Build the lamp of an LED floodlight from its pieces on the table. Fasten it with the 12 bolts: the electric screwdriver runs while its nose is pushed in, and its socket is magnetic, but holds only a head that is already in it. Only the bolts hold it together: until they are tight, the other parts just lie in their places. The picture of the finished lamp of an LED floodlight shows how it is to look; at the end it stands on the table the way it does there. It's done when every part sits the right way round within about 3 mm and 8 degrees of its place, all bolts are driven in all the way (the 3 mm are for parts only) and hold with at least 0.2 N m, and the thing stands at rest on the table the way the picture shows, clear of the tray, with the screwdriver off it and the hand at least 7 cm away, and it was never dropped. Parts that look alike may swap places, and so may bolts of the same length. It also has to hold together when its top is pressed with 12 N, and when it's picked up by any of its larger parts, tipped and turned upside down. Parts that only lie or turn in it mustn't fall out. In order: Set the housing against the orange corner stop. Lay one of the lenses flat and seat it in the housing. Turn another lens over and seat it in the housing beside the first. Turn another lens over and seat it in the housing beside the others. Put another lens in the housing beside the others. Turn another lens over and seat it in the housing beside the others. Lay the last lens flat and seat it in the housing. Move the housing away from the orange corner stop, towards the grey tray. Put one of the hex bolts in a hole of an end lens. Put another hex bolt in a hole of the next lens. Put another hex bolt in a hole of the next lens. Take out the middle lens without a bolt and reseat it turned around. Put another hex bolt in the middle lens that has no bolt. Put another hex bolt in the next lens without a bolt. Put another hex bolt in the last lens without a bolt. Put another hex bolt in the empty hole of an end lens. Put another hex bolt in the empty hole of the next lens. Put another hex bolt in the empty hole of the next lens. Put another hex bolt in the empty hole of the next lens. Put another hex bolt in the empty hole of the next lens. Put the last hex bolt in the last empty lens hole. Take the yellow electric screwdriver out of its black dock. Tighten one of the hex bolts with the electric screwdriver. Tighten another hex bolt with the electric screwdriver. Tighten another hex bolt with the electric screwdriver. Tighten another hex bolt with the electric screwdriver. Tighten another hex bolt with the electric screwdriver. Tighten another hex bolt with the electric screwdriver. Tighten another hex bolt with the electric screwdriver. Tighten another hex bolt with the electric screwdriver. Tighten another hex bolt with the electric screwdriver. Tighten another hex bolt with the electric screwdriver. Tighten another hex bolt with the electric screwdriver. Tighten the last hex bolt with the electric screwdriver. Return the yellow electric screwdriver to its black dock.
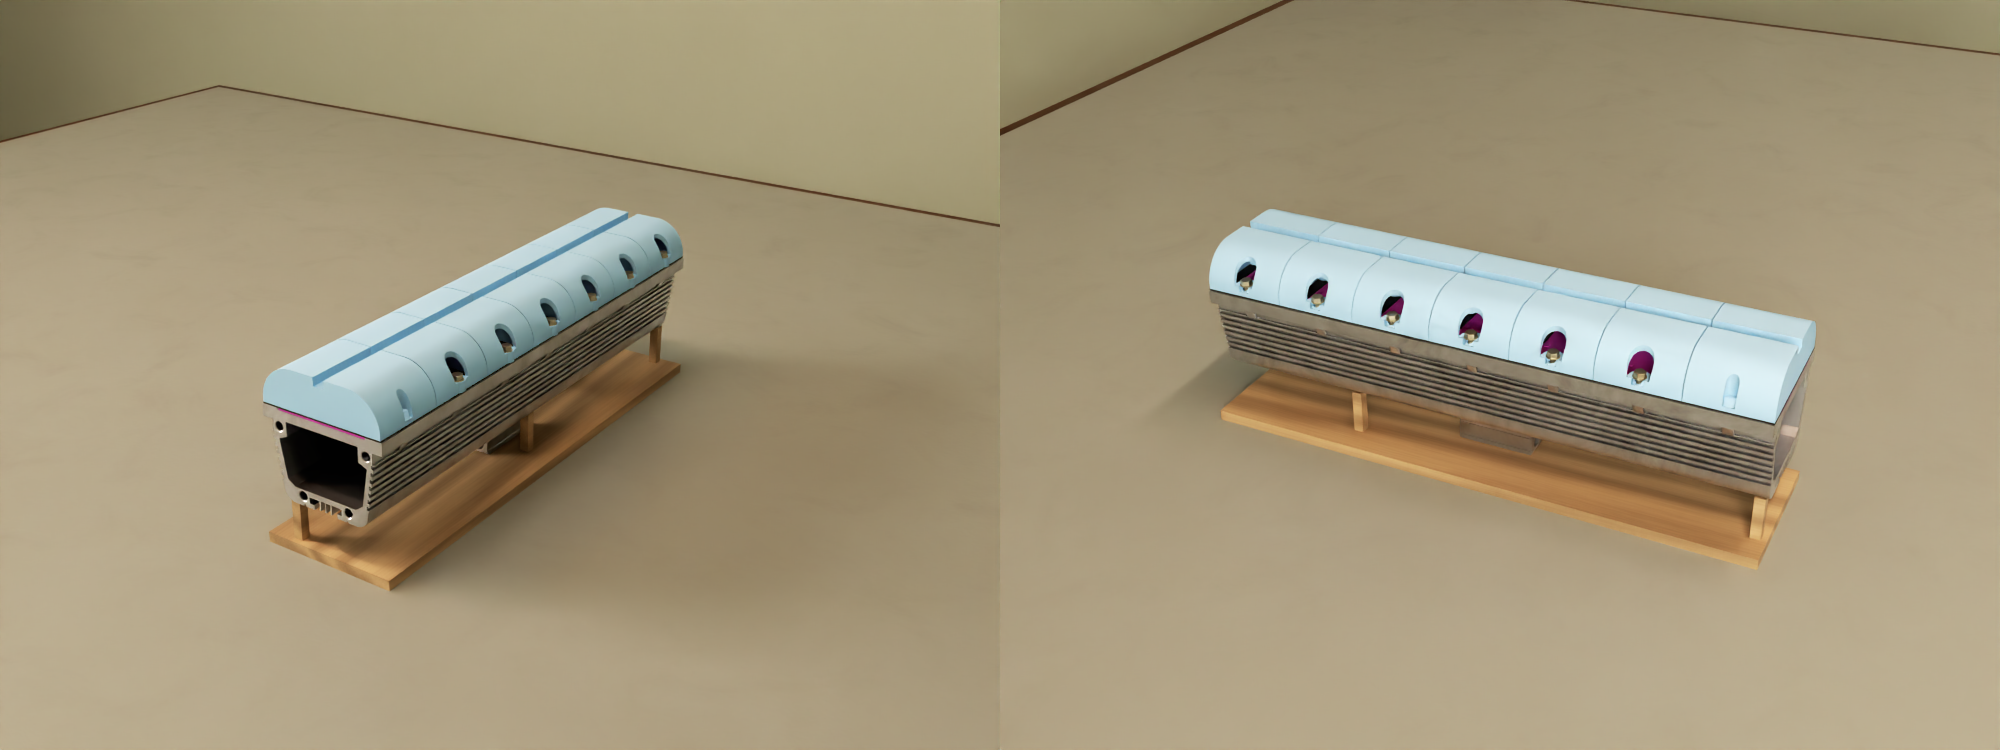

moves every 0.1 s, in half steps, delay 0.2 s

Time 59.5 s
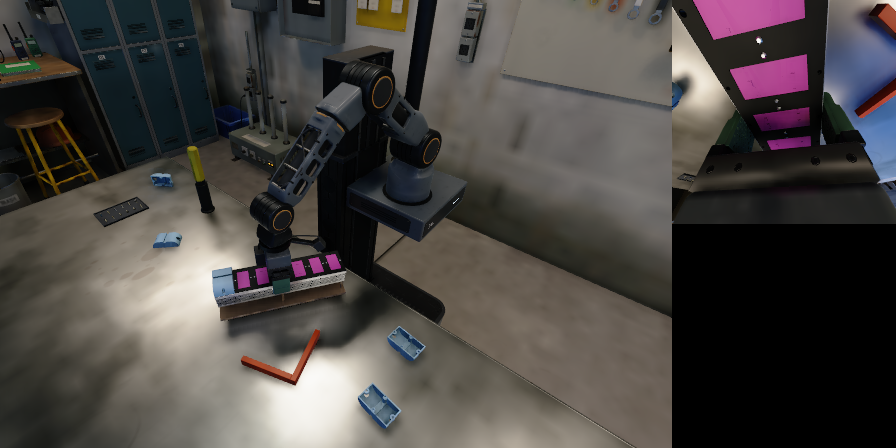C538 R471657395498600500535500406077e519555442

R520512494500490500500
R510518497
R502516498
R500508500
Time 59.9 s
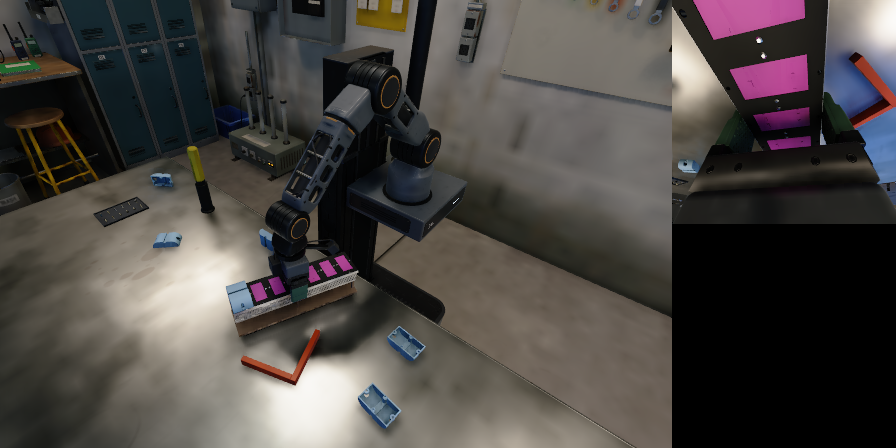C538 R476661392499600499545500410077e520556440

R500502502
R500500502
R498502502
hold
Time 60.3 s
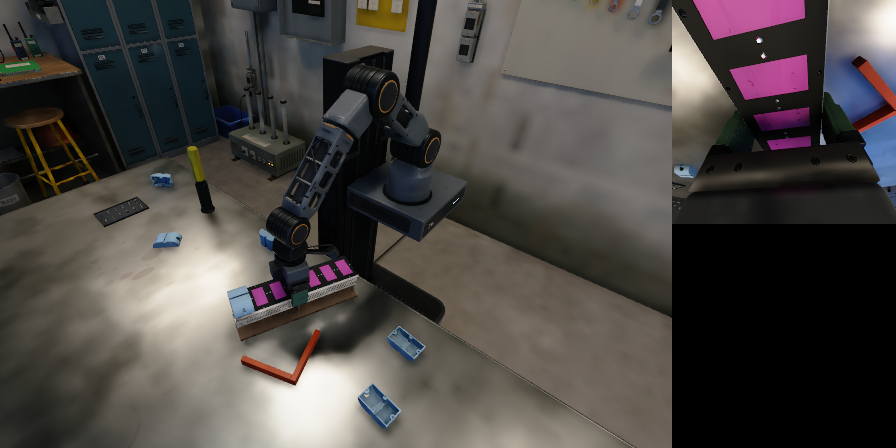C538 R476663392499600500544500410077e519557439

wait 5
R500502502500500500517
R500508502
hold
hold
hold
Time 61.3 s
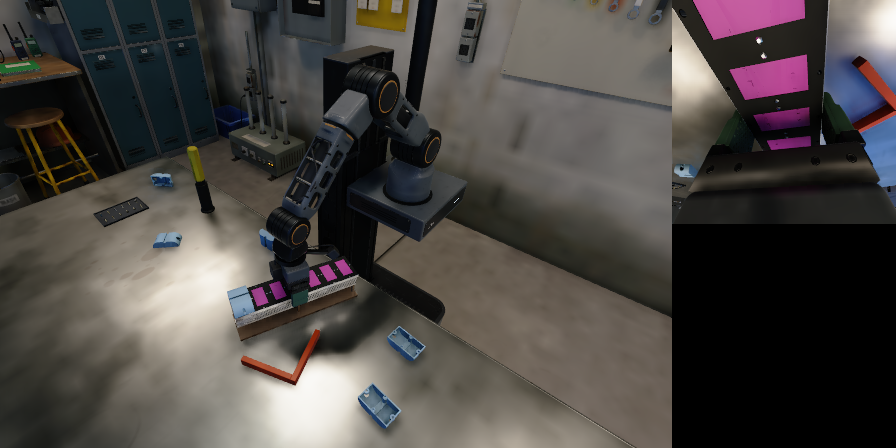C538 R476663392499600500544500410078e519557439

R500504502
hold
hold
hold
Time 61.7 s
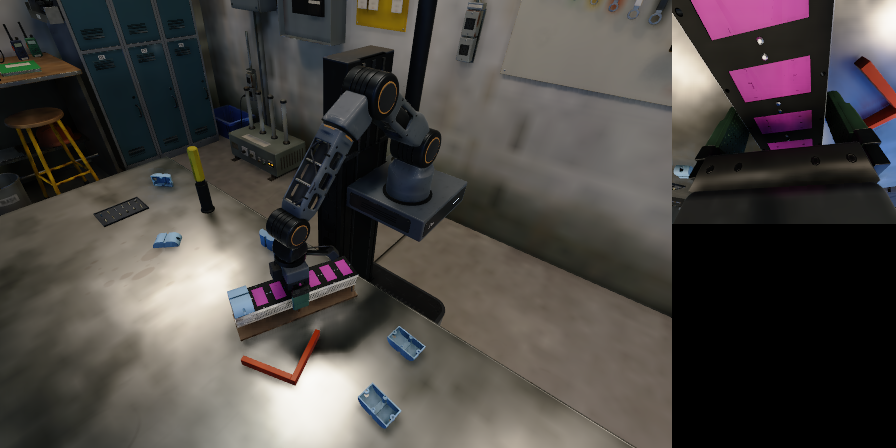C538 R476664392499600499544500410094e519558439

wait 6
R500494500
R500486500
R500472500
R500454500
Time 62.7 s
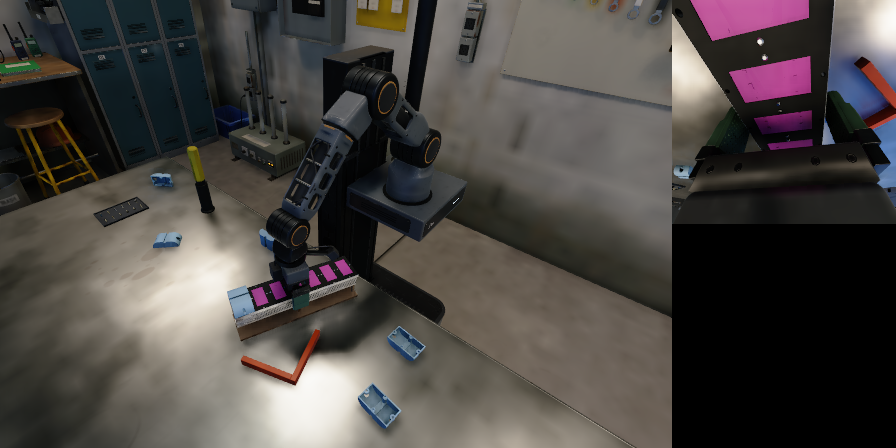C538 R476664392499600500544500410094e519557440

R502444500
R502442500
R500450498
R498466500
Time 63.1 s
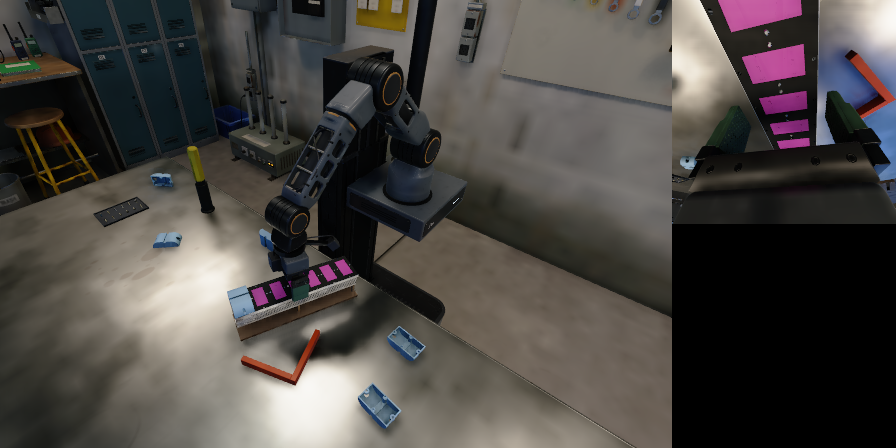C538 R476653393499600499544500410094e522552443

R500482500
hold
hold
hold
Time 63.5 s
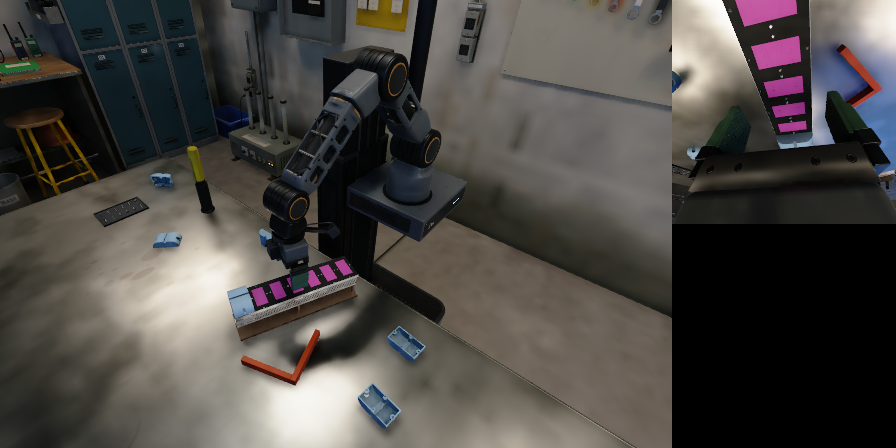C538 R476647392499600499544500410094e524550445

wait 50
R497502506500498500500
R494504517500496500500
R485508536500492500500
R477512556500486500500
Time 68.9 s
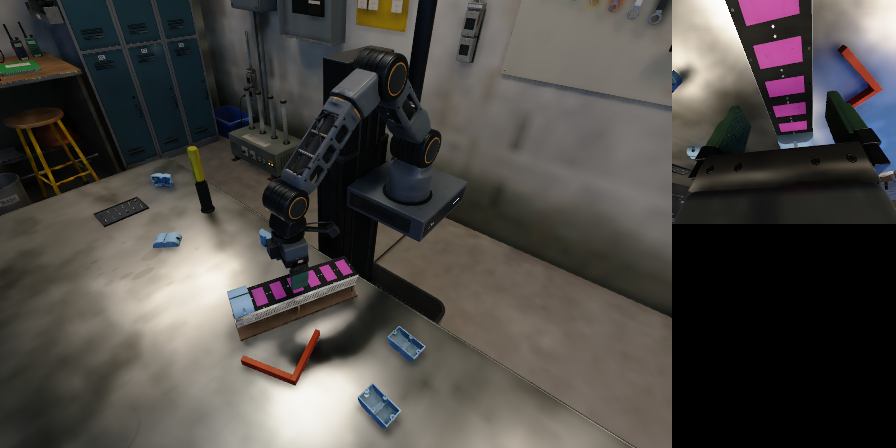C538 R475647394499600500546500411094e523550445

R471516573500484500500
R468518583500482500500
R466518586502480500500
R466520586502480500500
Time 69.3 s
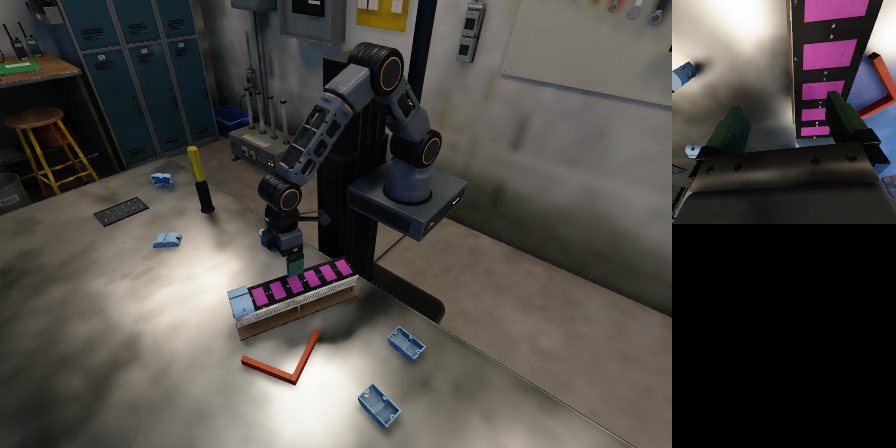C538 R469651409499600499556500417094e520548452

R466522586500482500500
R466520588500482500500
R466518586502480502500
R466520586502480502500
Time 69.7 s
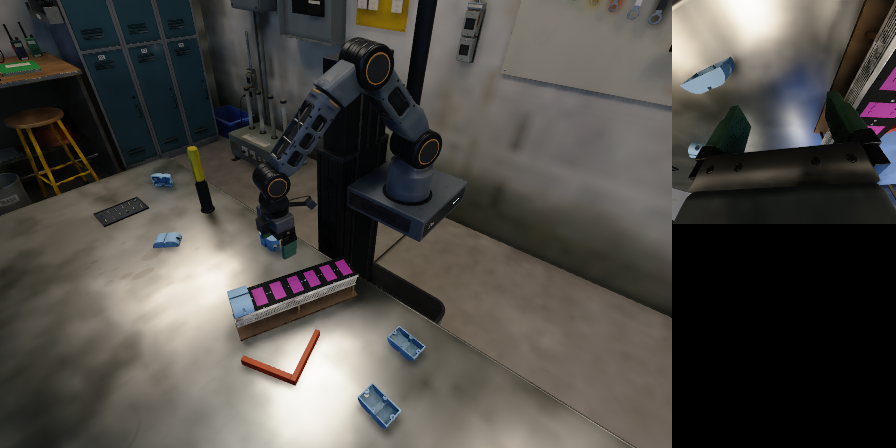C538 R462655428500600499568500426094e516547459

R470520581500482500500
R471518575500484500500
R476512559502488500500
R484508538502492500500
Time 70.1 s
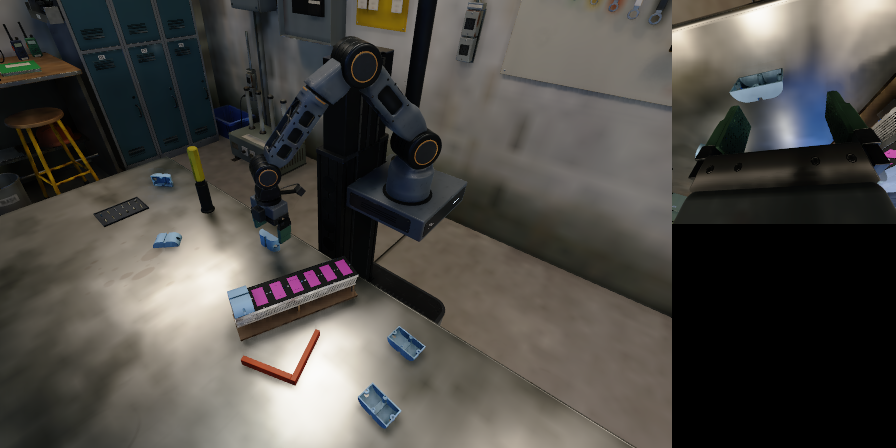C538 R455660446499600500577500437094e510549466

R492504519
R499502508500498502500
hold
hold
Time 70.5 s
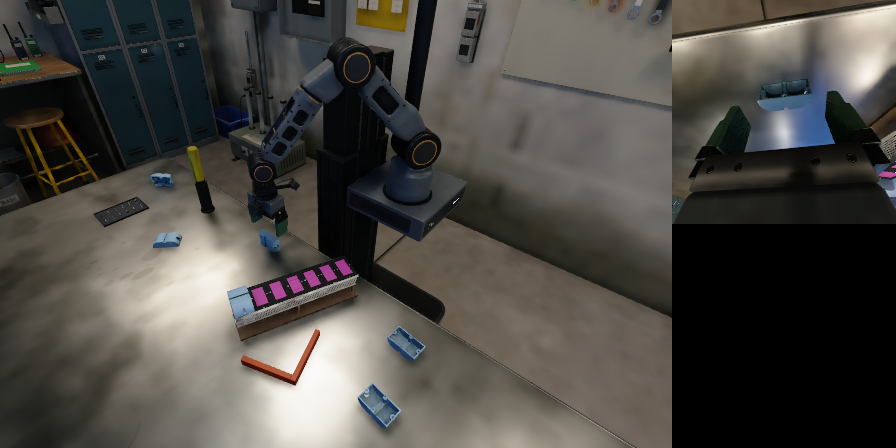C538 R452661452499600500580501440094e509550469

hold
hold
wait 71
R498498498504500496500
R498494498509500493500
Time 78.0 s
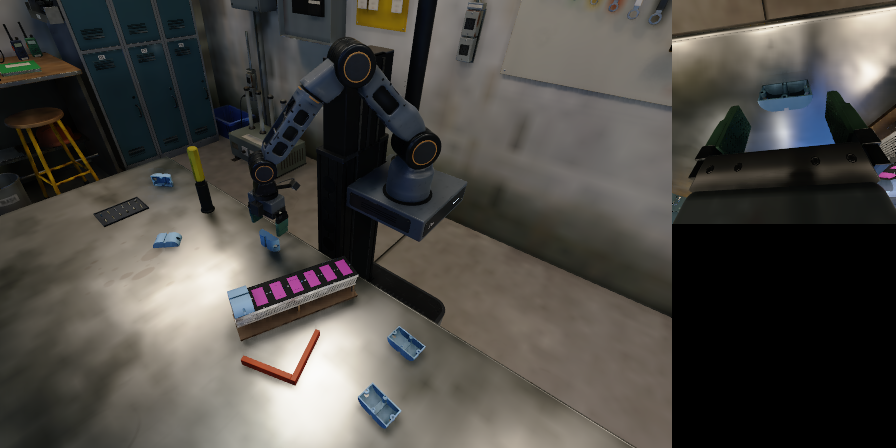C538 R452661452499600500580501440094e509549469

R500492498515500489500
R500488498523502484500
R498490498526502479500
R496494496528502479500
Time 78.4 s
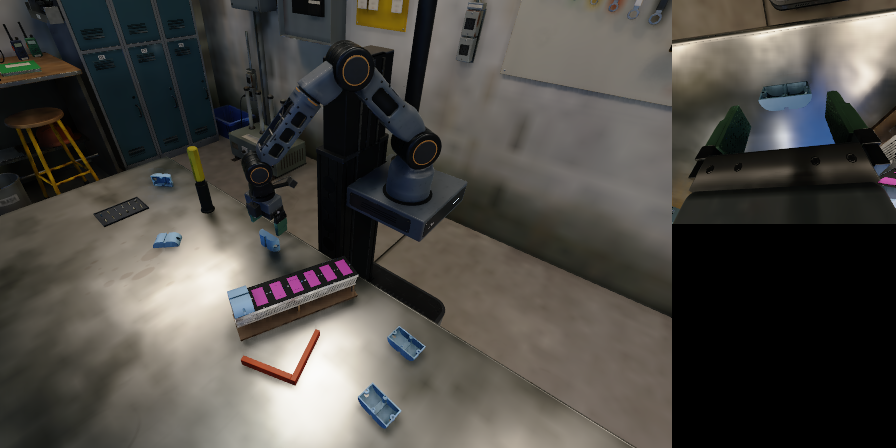C538 R452659452508599512580501440094e507552466

R498498496530502477500
R498498496530502477500
R498502498528502477500
R498504498528500477500
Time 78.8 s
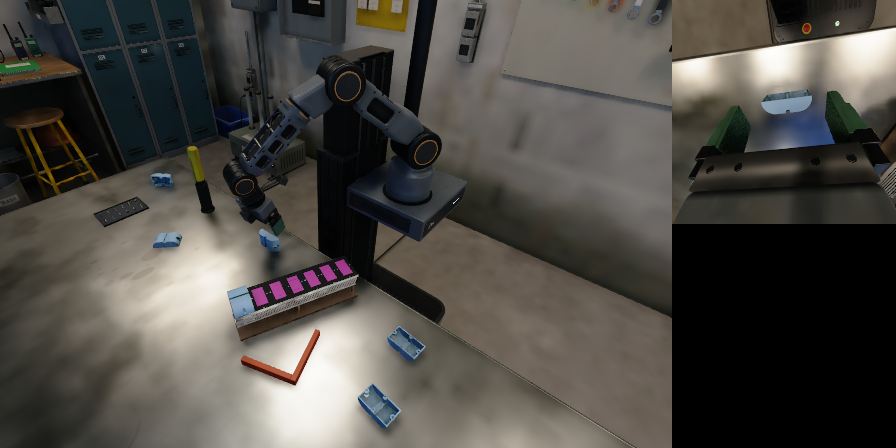C538 R451658451525591533579501438094e501561460

R498506498530500477500
R498508496530502477500
R498512496528502477500
R500516498526500479500
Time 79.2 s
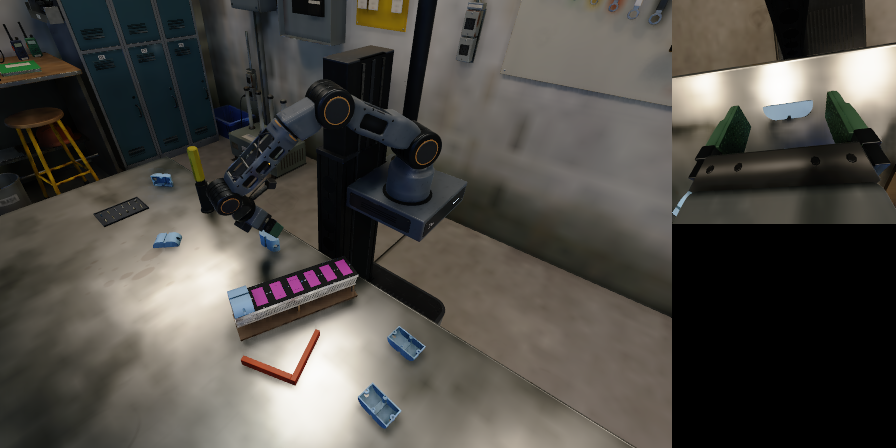C538 R451659450540576551578501438094e495574454

R500522498524500482500
R500530498521502484500
R500542500513500489500
R500548500506500495500
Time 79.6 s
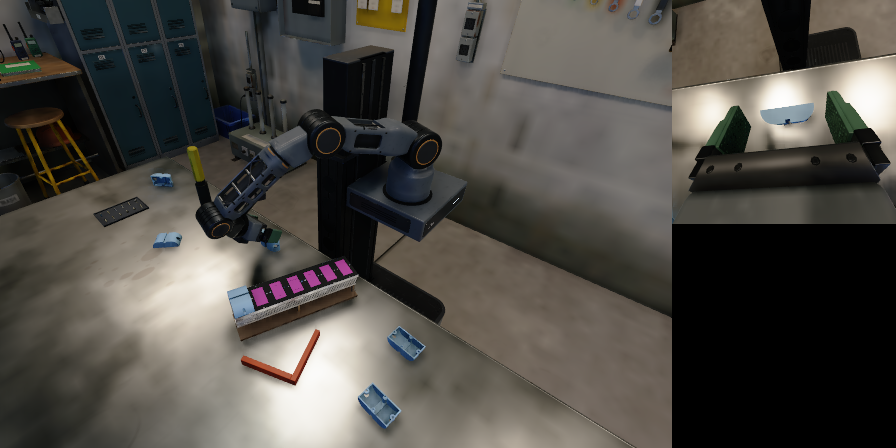C538 R451664450551559563578501437094e491591450

R500540500
R500532500
R500518502
hold
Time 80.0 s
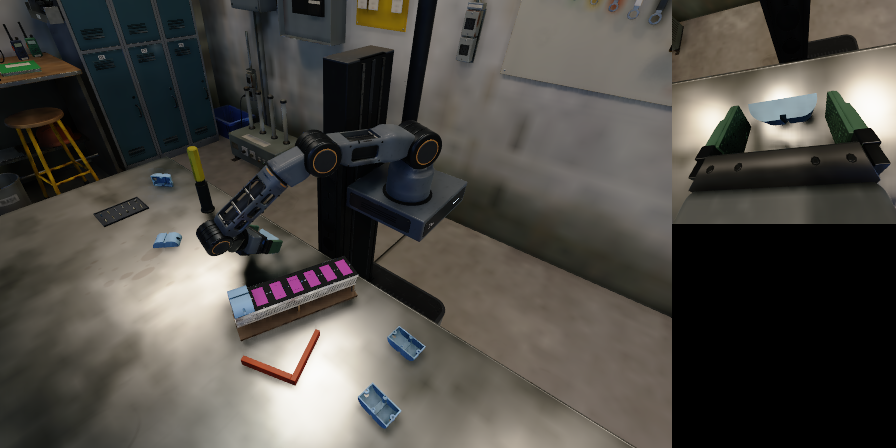C538 R450673450552556565578501437094e489600449

R500500500
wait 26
R500502500
R500504500500498500500
R500506498500498500466
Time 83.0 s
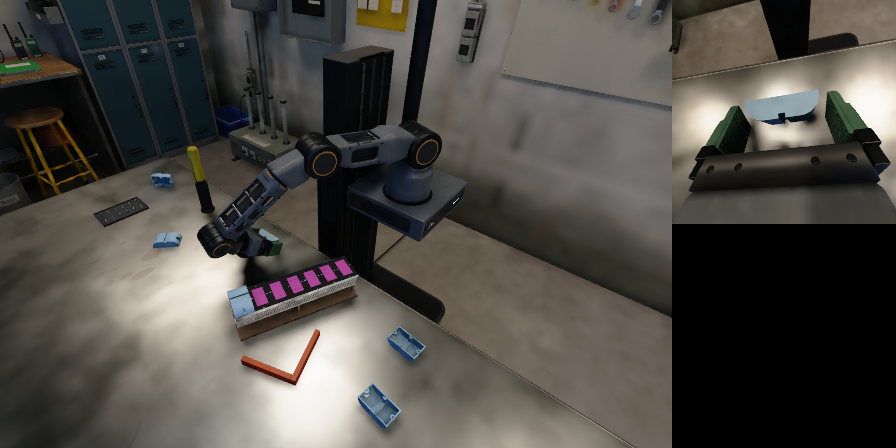C538 R450673450552556564578501437094e489601449

hold
hold
hold
hold
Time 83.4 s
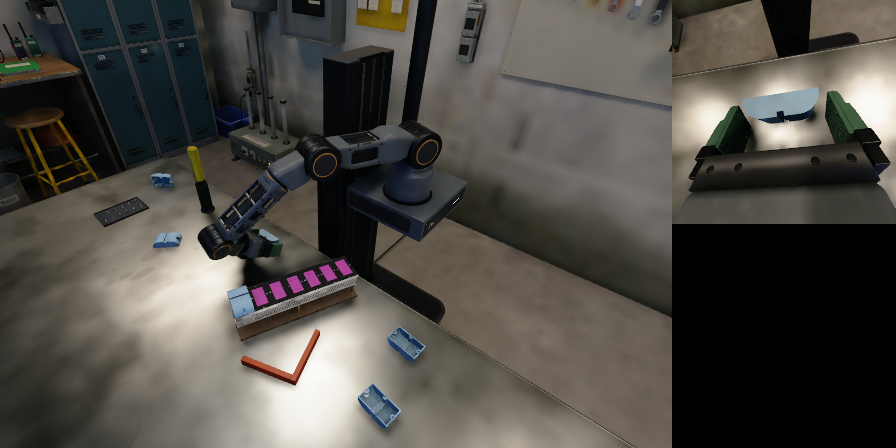C538 R450674449551556565578501438089e489602449

hold
hold
hold
hold
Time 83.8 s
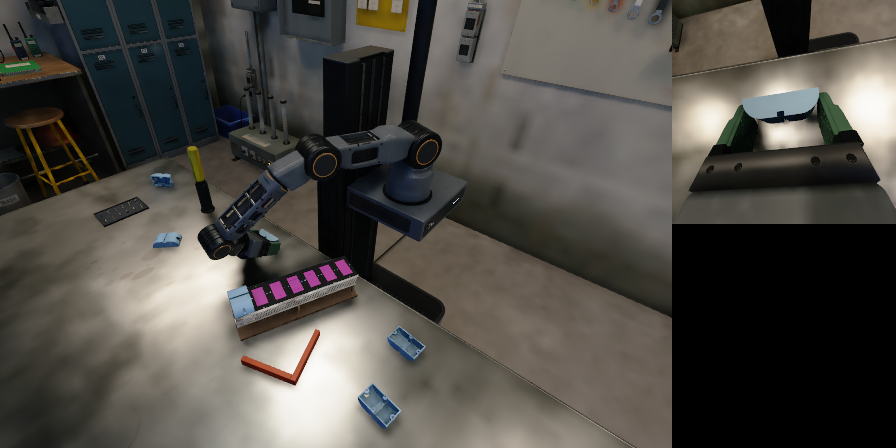C538 R450674449551556565578501438075e489601449

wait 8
R500494500500498500500
R500486500498496500500
R502484498494492503500
R504490496489484507500
R503492494485476510500
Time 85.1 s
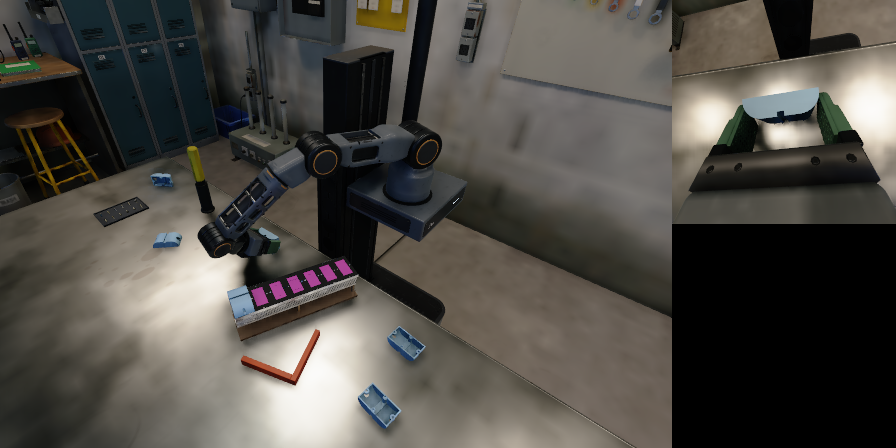C538 R450672449548558565580500440075e490597449

R503492492481472512500
R501494490479472510500
R503494490479472508500
R503494492481472508500
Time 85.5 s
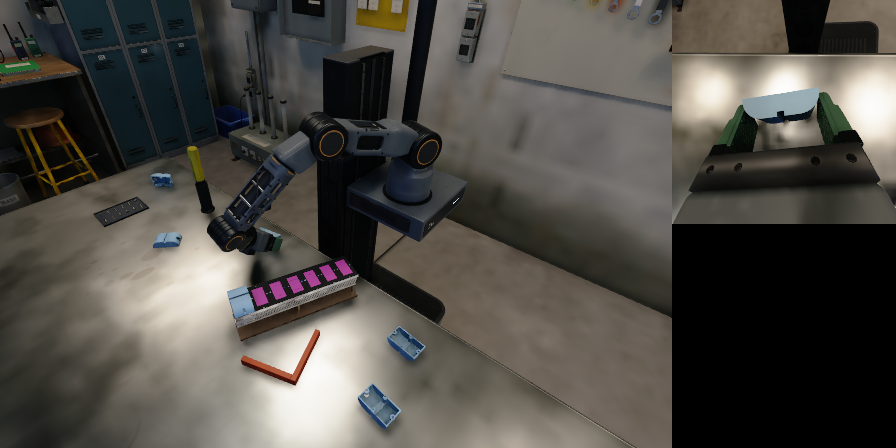C538 R451671448530570565591500458075e494583448

R503494492479470508500
R503496492478472506500
R501496492478472506500
R501498492478472504500
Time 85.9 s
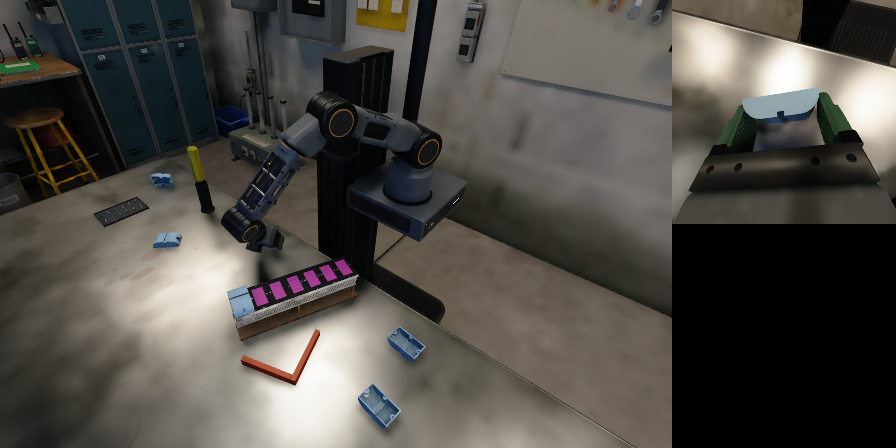C538 R452670446513581557598500479075e499572449

R503498492478472502500
R503498492478472500500
R503498492478470500500
R503498492478470498500
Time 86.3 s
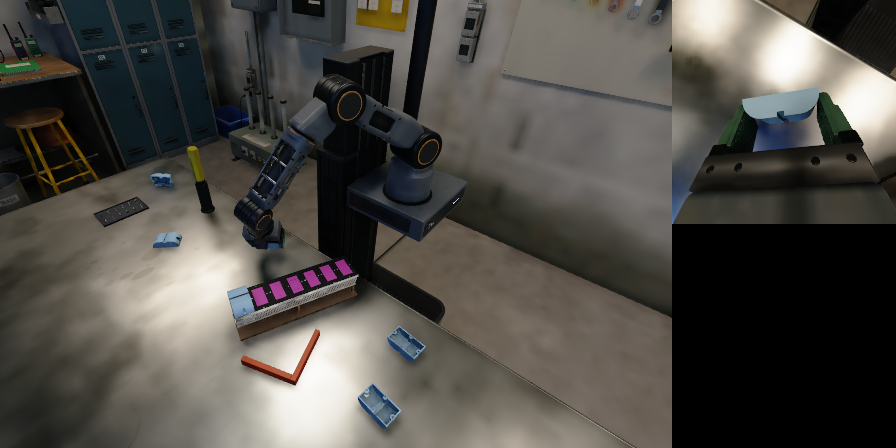C538 R452669444500590544600500501075e503564451

R503498492478472496500
R501500492478472496500
R503500492477472494500
R503500492479472494500
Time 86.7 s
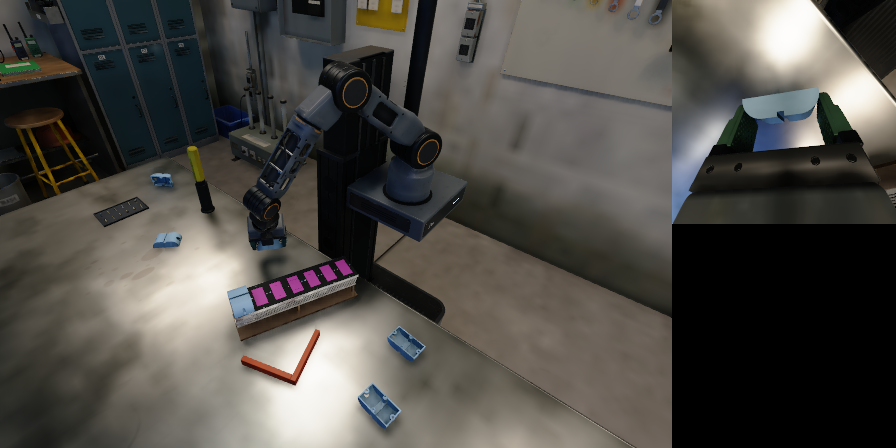C538 R453669442493596527597500524075e506558455

R503500492479472492500
R501500492479472492500
R503502492479472490500
R503502492481470488500
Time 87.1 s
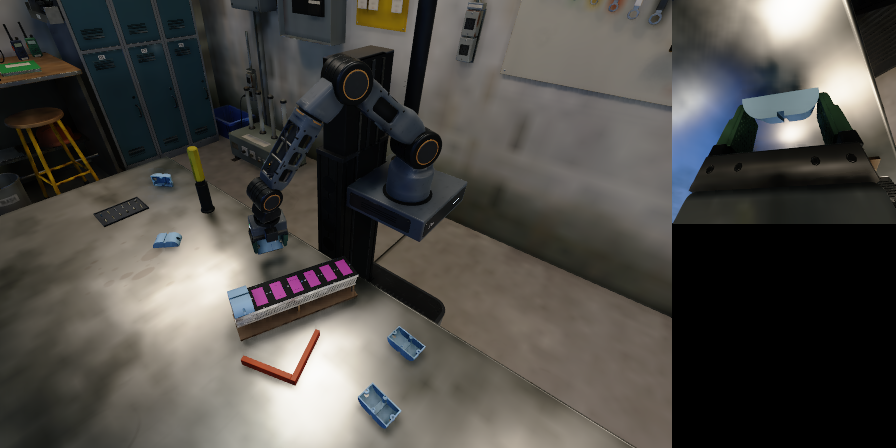C538 R453669440495599510590500544075e506556459

R503502492481470488500
R503502492483472488500
R503502492483472486500
R503504492482470484500
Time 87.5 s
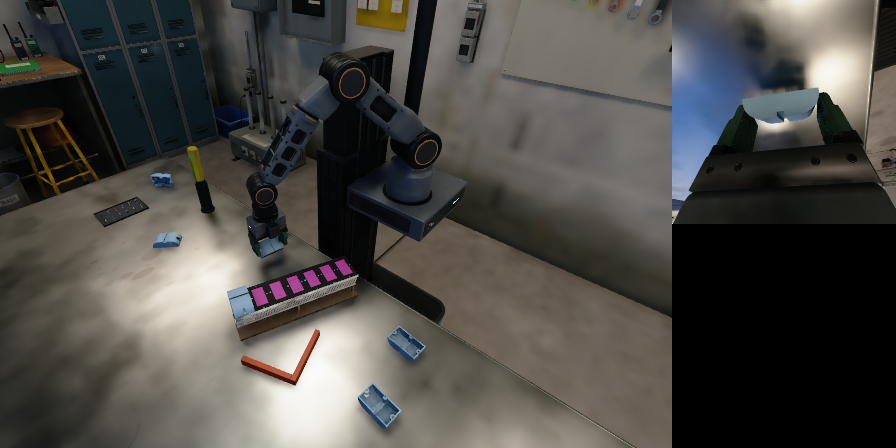C538 R454670438503600496578500563075e504556461

R503504494484470483500
R503504494486472483500
R503504492486470483500
R503504492486470483500
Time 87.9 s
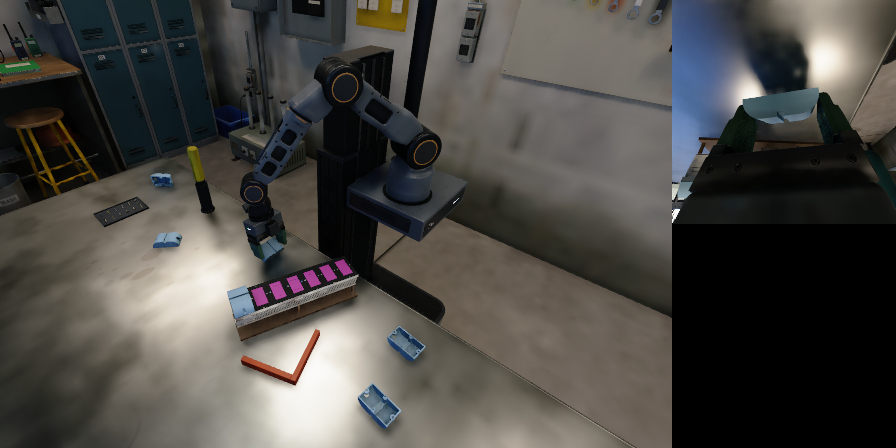C538 R455671437518597487562499579075e501560463

R503504492488472481500
R503506492490472479500
R503508492490472479500
R503508492492472481500
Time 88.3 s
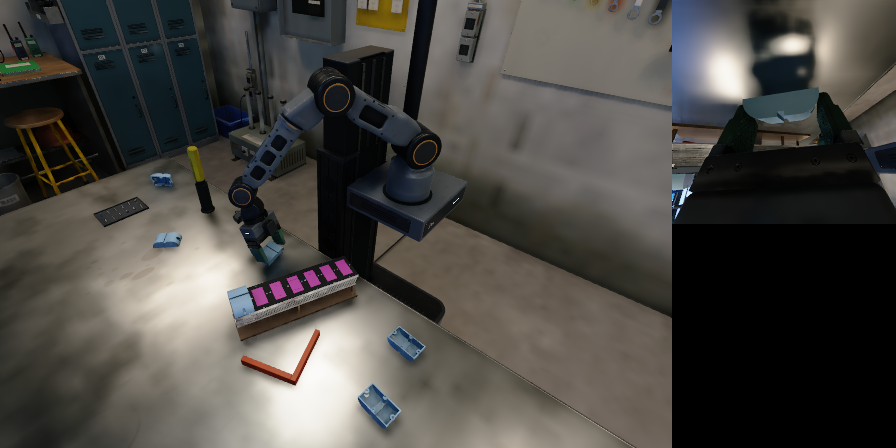C538 R456672435535592484542499591075e496567462

R503508492494472480500
R503508492494474480500
R503508494494480484500
R502508498497488490500
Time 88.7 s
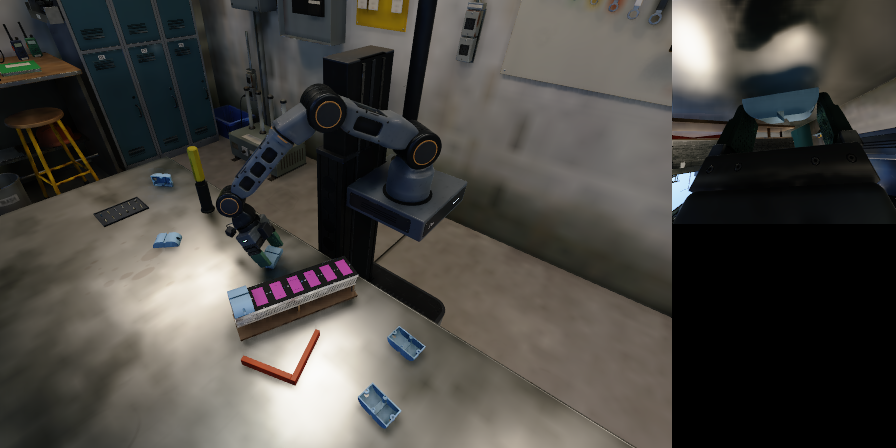C538 R456674433552585489522499597075e492576460

R500512498500494496500
R500512500500498498500
hold
hold
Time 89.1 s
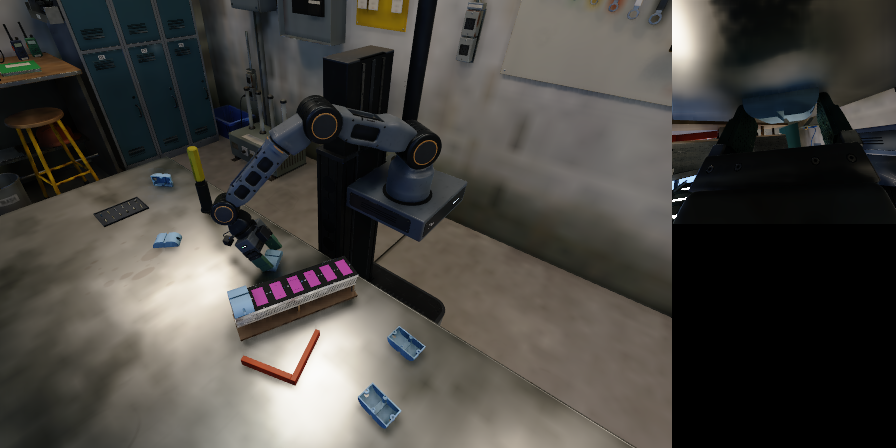C538 R456676433557582491516500599075e490581459

hold
hold
hold
hold
hold
R500504500502500500519
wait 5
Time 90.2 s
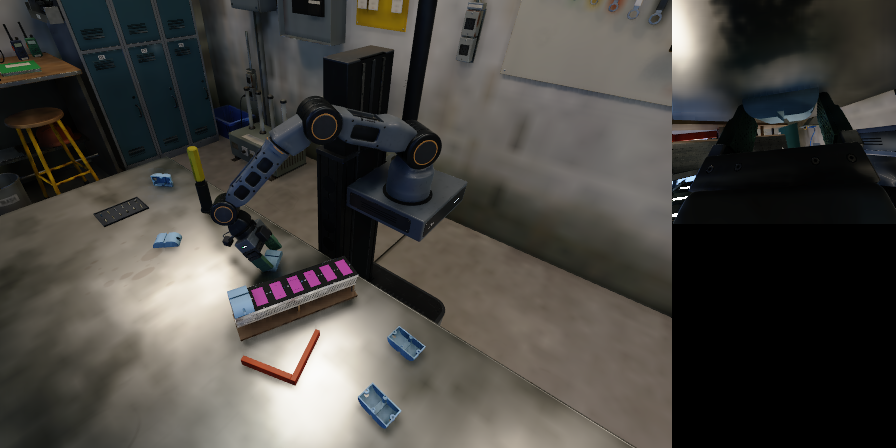C538 R456676433557582491516500599084e490581459

R502500498
hold
hold
hold
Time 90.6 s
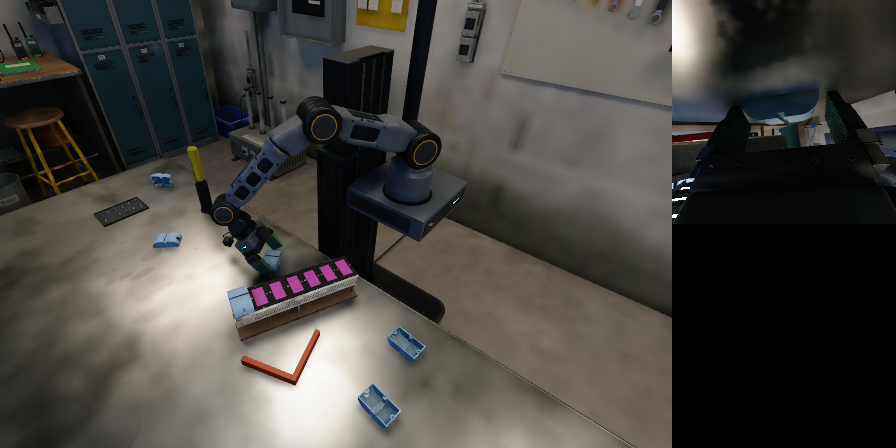C538 R456676432557582491516500599094e490581459

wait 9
R500494500
R500482500
R498470500500504500500
R496462498500512500500
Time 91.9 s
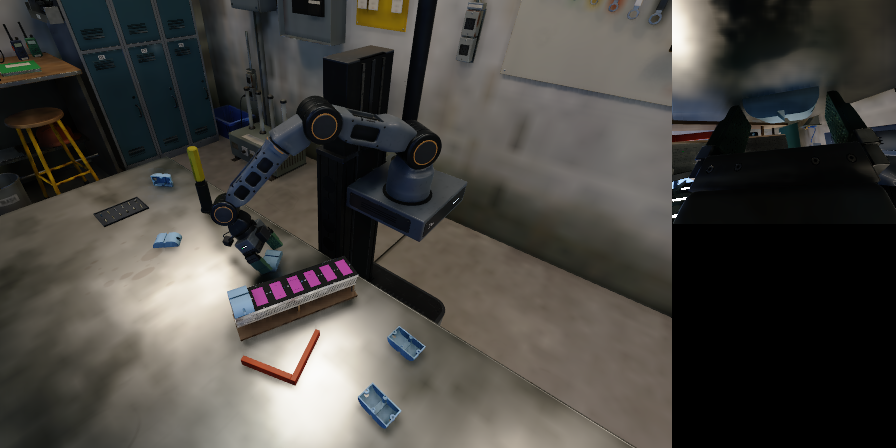C538 R456674432557582491516500599094e490580459

R494466497500522500500
R491474495500530500500
R489480493500534500500
R487480491500536500500
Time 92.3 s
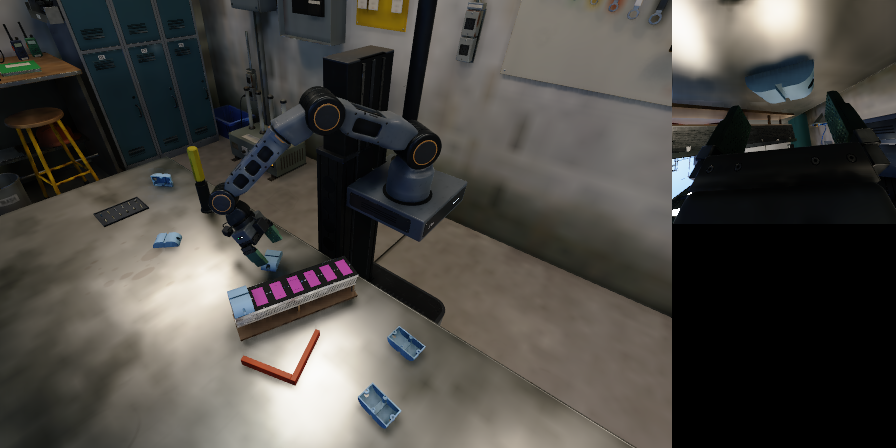C538 R455667432554582482531500595094e492575461

R487480493500536500500
R487480493500536500500
R487478493500538500500
R487480493500536500500
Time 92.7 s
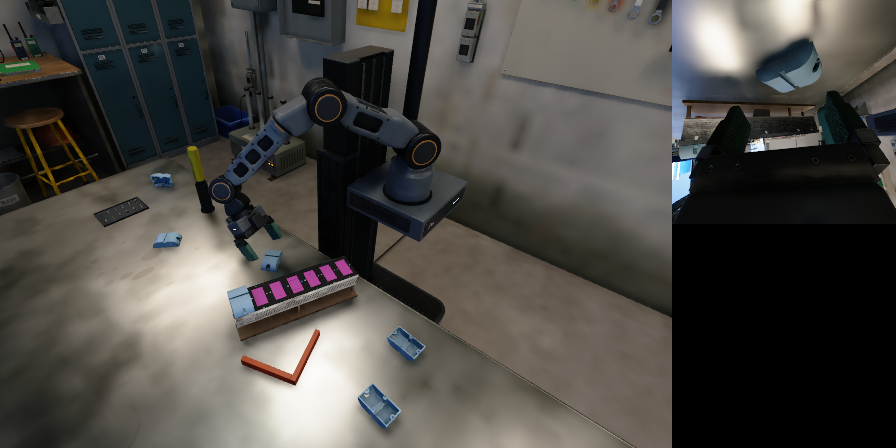C538 R452663430547582468556500583094e493570465

R487480493498536500500
R487480493500536500500
R485480493500536500500
R485480493500536500500
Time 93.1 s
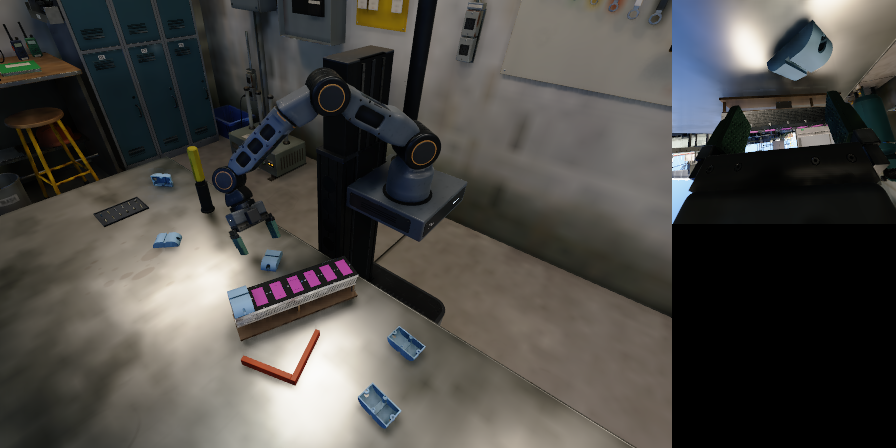C538 R450658429537582456577500564094e496565467

R487480495500536500500
R485478495500538500500
R483480494500536500500
R481478492500536502500
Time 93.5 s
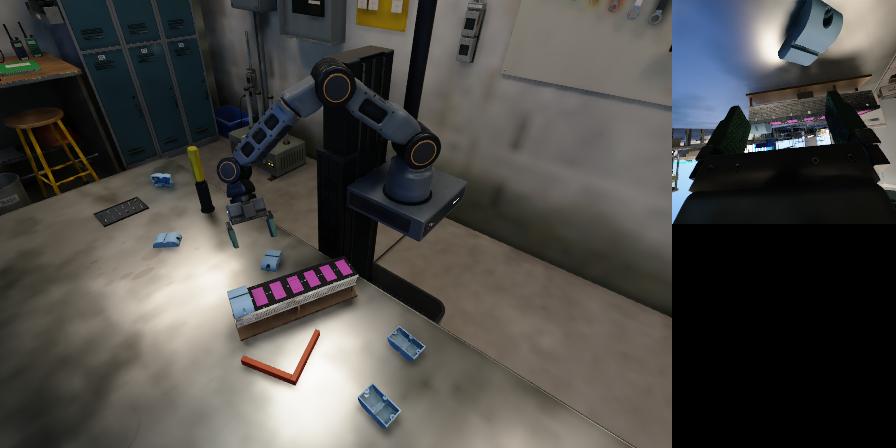C538 R446654427523582447592500540094e499560469

R479478490500536502500
R477476488500536500500
R475478486500536500500
R475476486500536500500
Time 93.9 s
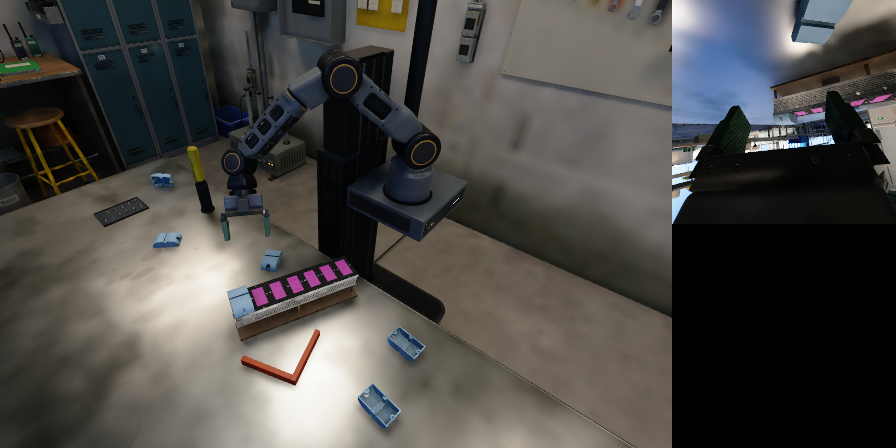C538 R442649425507582443599500513094e503555470

R475476488500536500500
R475478488500536500500
R475478488500536500500
R475480488500536500500
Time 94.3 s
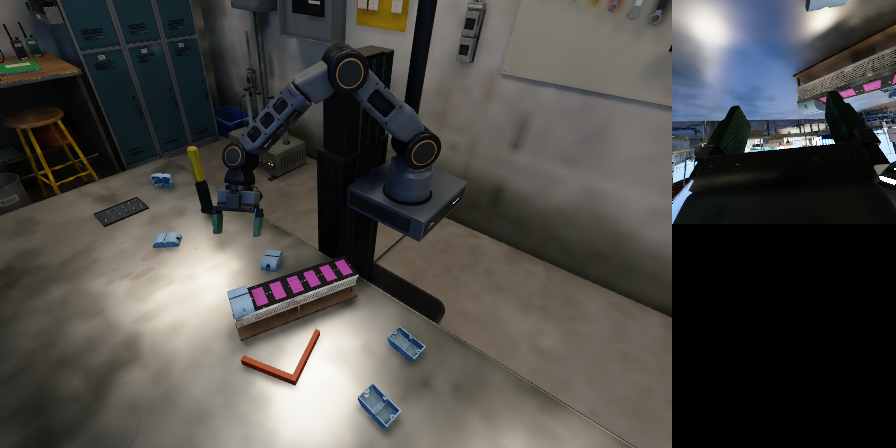C538 R436644422491582443599500485094e506552469

R477482488500536500500
R479482488500536502500
R481484490500536502500
R483486492500536500500
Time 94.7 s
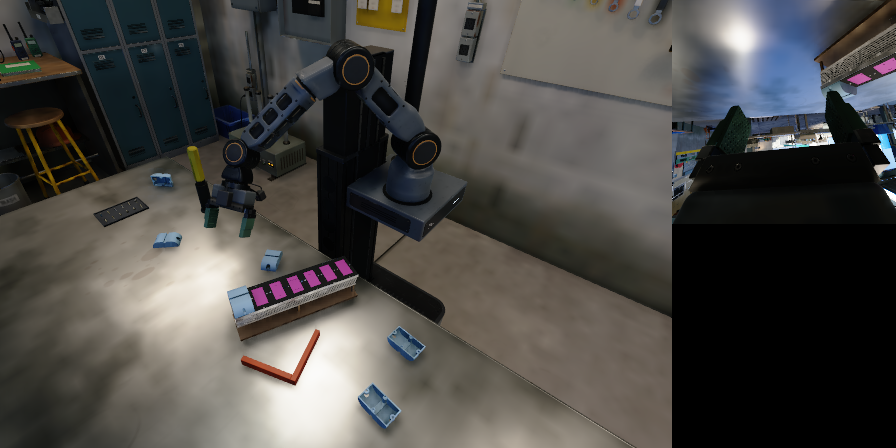C538 R431640420475582448591500458094e509550467

R485490495500536500500
R490494497500536500500
R494496497500536500500
R498498500500536500500
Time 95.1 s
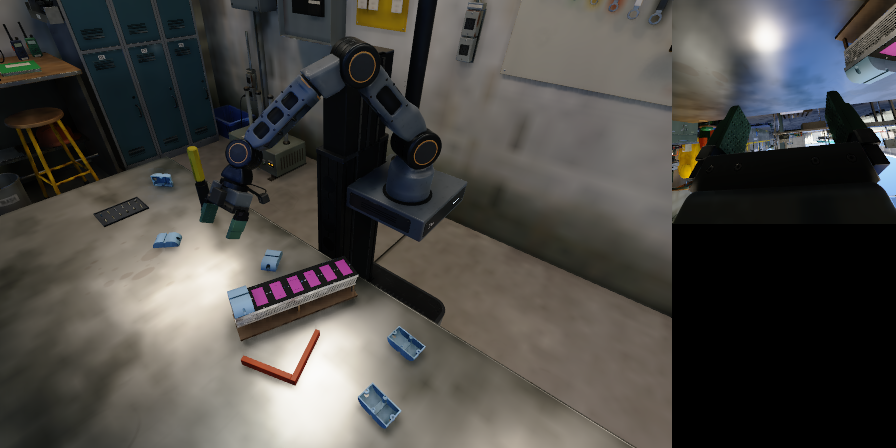C538 R428638418462582457575500434094e511548465

R504502502500536500500
R509506507500538500500
R513510509500536500500
R517514508500530500500
